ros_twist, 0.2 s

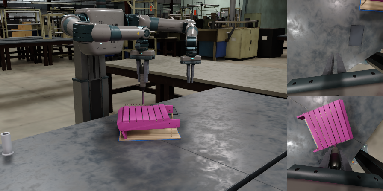R 521 -58 252, 0 0 -100, -92 -38 0, 30. L 505 379 180, 0 0 -100, -48 -88 0, 12. Base. Camera 1766 -1172 582, -72 65 -24, 67 74 -1

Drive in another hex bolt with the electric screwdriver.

right_twist: {linear: {x: 0.000, y: 0.000, z: 0.000}, angular: {x: 0.00, y: 0.00, z: 0.00}}
right_gripper: {position: 0.000}
left_twist: {linear: {x: 0.000, y: 0.000, z: 0.000}, angular: {x: 0.00, y: 0.00, z: 0.00}}
left_gripper: {position: 0.012}
cmd_vel: {linear: {x: 0.000, y: 0.000}, angular: {z: 0.00}}
